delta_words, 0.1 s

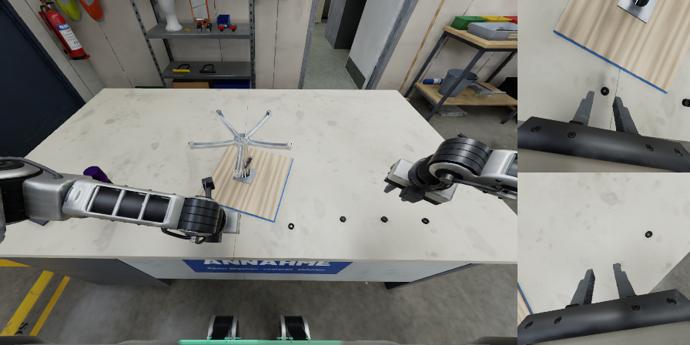R 374 421 282, 20 93 32, 81 3 -59, 34. L -99 497 225, 2 94 35, 100 0 -6, 34. Base. Head 0 50. Camera 548, 0 77 64, 100 0 0

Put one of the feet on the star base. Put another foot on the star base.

R right 49 down 13 near 12 tipnear 1 cw 4 L right 0 B500500500 E500500
